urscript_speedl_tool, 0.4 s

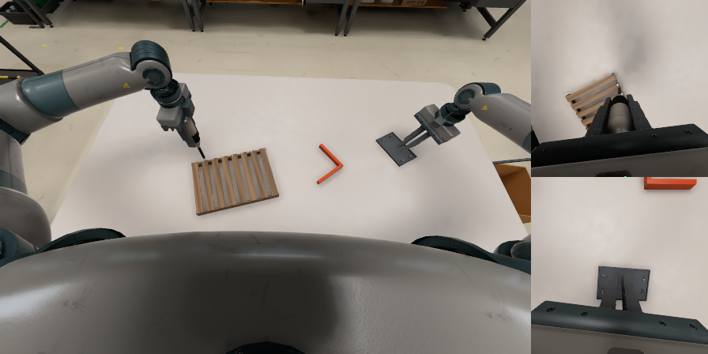R 547 652 431, -16 99 1, -40 -7 91, 11. L -242 532 387, -1 100 0, 5 0 100, 36. Base. Camera 712, 0 91 42, 100 0 0

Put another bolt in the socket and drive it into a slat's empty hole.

speedl(in_tool([-0.116, -0.069, 0.029, 0.13, -0.24, -0.10]), a=5) # right
rq_move(234) # right
speedl(in_tool([0.000, 0.000, 0.000, 0.00, 0.00, 0.00]), a=5) # left
rq_move(254) # left
set_base([0.000, 0.000, 0.000])
